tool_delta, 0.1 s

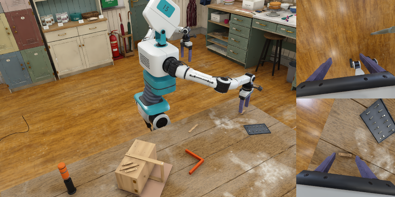R 630 1051 1396, 0 100 0, -71 0 -71, 82. L 282 877 1988, 0 100 0, 42 0 -91, 114. Base. Camera 1854, -4 55 84, 100 8 0

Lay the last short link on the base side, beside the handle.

R500500506500500499500
